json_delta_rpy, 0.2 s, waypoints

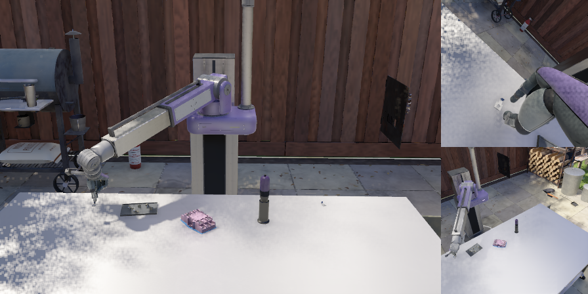R 564 -469 43, 6 1 -100, -100 -7 -6, 4, tips 15 31 122, 16 65 123, 7 36 86, -8 32 78, -18 32 70. Base. Camera 2195 93 877, -94 -2 -35, -3 100 0

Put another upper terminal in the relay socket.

{"arm": {"position": {"x": 1.8, "y": -7.1, "z": -6.9}, "rotation": {"roll": 0.0, "pitch": 0.0, "yaw": 1.0}, "thumb": {"thumb_x": 0.3, "thumb_y": 0.7, "thumb_z": 0.3}, "index": {"index_x": 0.0, "index_y": -0.1, "index_z": 0.3}, "middle": {"middle_x": 0.0, "middle_y": 0.1, "middle_z": 0.1}, "ring": {"ring_x": -0.4, "ring_y": -0.1, "ring_z": -0.8}, "little": {"little_x": 0.3, "little_y": 0.0, "little_z": 0.2}}}
